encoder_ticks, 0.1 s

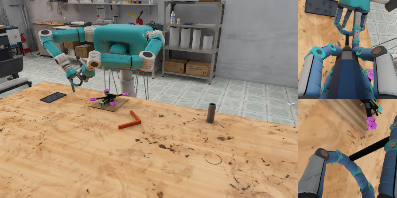R joints 72 66 -87 117 -83 29 -115, 419 -128 97, 12 66 -74, 99 -17 0, 0, tips 0 -4 112, 89 0 115, 0 3 110, -89 0 114. L joints 74 26 -56 74 -67 74 -83, 461 -42 188, -32 -67 -67, -60 -41 69, 28, tips 0 20 122, 21 0 122, 0 -21 122, -20 0 122. Torso joints 400. Base. Camera 1450 790 635, -83 -34 -44, -38 93 0
2871,2803,1063,3381,1104,2378,738,0,0,-4,112,89,0,115,0,3,110,-89,0,114,2888,2349,1413,2892,1290,2890,1103,28,0,20,122,21,0,122,0,-21,122,-20,0,122,400,0,0,2048

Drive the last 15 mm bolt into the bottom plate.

2871,2803,1062,3381,1104,2378,738,0,0,0,108,92,0,112,0,-2,107,-89,0,114,2888,2349,1413,2894,1291,2889,1106,13,0,-5,105,-15,2,94,-2,15,95,15,3,96,400,0,0,2048
